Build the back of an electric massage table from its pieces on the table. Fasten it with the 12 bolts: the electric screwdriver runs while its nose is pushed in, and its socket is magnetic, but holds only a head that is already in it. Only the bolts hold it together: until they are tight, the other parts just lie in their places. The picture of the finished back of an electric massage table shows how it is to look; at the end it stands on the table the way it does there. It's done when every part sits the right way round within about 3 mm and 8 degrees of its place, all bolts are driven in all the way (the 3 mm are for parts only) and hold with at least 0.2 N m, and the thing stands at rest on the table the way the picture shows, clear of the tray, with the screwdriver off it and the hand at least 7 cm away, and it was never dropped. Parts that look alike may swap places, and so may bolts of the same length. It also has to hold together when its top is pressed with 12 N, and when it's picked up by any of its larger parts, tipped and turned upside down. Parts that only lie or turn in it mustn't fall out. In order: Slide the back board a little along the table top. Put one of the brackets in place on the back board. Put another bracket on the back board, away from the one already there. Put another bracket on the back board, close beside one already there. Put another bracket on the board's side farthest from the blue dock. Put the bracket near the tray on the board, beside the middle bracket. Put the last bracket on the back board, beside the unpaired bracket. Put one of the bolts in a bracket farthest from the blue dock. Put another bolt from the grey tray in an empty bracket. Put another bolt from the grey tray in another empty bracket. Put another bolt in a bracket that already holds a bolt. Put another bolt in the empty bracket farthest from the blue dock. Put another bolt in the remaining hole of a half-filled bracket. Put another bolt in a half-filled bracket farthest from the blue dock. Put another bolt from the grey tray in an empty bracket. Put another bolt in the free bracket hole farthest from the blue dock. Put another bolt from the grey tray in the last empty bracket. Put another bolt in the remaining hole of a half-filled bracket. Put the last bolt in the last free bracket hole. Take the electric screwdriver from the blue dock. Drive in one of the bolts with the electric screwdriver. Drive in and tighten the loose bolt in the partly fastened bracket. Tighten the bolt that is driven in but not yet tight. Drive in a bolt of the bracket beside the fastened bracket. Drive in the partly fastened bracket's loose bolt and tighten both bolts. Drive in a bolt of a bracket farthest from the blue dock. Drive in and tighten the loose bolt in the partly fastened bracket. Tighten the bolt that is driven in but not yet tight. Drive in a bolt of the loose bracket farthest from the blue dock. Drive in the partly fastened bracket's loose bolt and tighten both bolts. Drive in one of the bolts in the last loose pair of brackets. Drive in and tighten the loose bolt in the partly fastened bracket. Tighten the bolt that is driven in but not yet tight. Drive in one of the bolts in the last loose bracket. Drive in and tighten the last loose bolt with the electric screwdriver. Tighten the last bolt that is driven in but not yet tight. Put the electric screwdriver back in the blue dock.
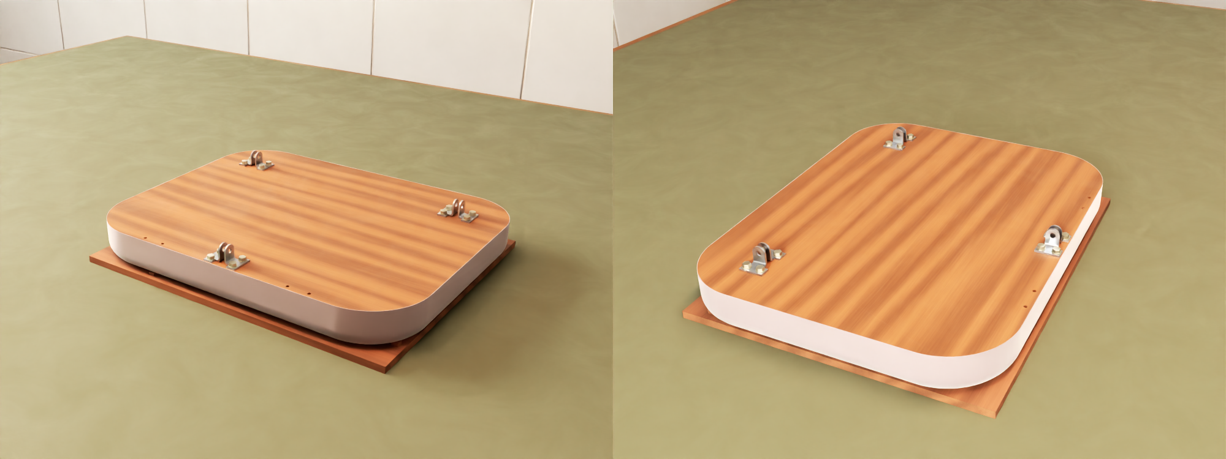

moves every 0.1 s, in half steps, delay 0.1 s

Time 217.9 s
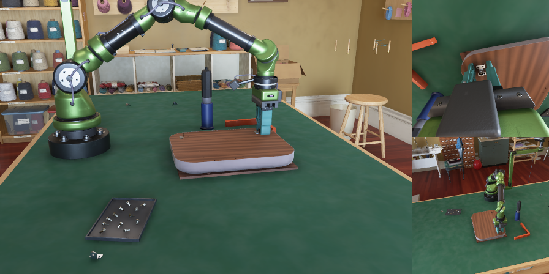C518 R541582513500600500517500401030e470494521

R500500500500500500497
hold
R500496500
R501488501
R502478504
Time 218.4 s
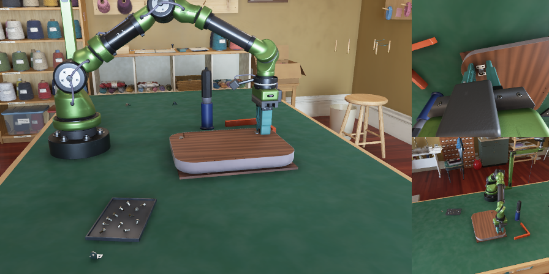C518 R541581513500600500517500401027e470494521

R496466513500496500500
R492458527500490500500
R482454556500484500500
R476456578500478500504
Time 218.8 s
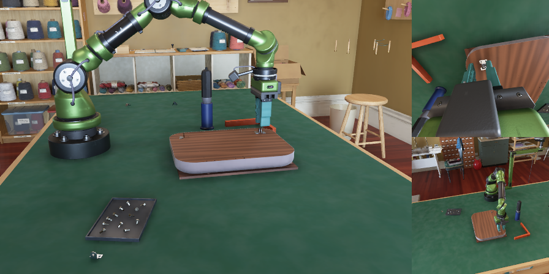C518 R540574517500600500522500402027e466489523

R468462589500478500500
R465470592500478500500
R464476597500478500500
R465478595499480501497
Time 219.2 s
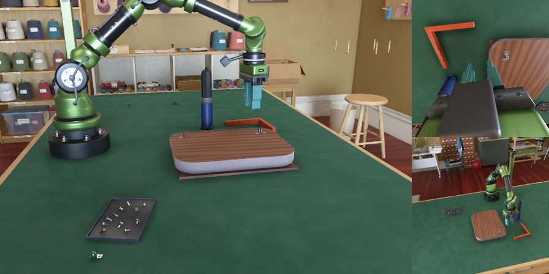C518 R533566537500600500538500407031e459484530

R464478594499482501500
R461480591500482500500
R457488593500482500500e471492536
R455494594500482500500
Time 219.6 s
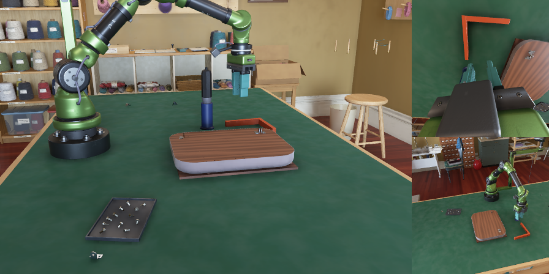C518 R525562557500600500550499414028e453481537

R454494593501482501500
R454492590501484501500
R452494592500484500500
R450496592500484500500
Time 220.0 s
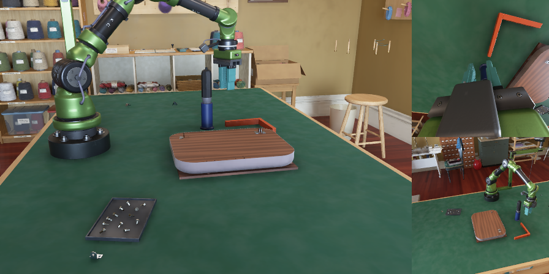C518 R515560577500600500561500421028e449481543

R450498592500484500500
R451500593500486500500
R451504593500486500500
R448508593501486501500
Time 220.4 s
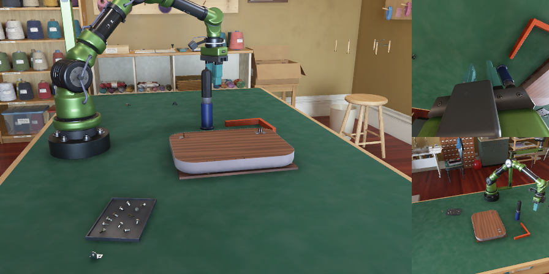C518 R505560597500600499569499428028e445484551

R445510591501486501500
R447512589501486499500
R445514591501488499500
R444516592500488500500
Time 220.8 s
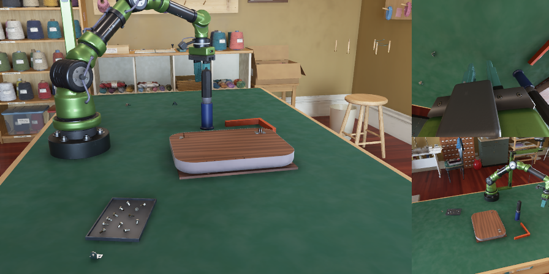C518 R493562616500600500577500436028e443491560

R442522591500490500500
R444528589500492500500
R446530581501494501500
R451532569501496501500
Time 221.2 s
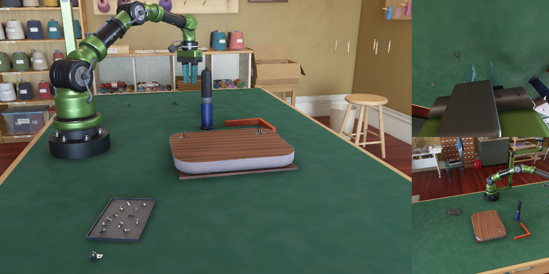C518 R481567635500600499581499441028e440504571

R458532556
R464532543
R472530531
R478528521
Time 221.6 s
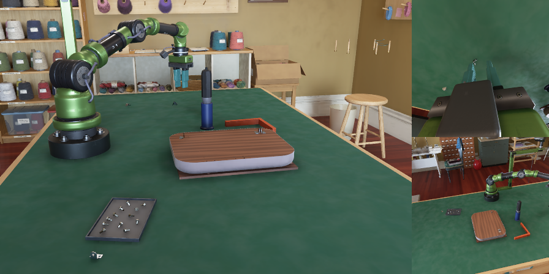C518 R472574646500600499581500442028e438515578

R486524512
R493518507
R497512503
hold
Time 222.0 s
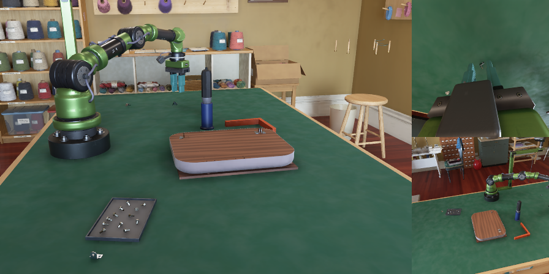C518 R470579649500600500581500442028e437518579

hold
hold
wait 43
R500492500
R501484501501498499497
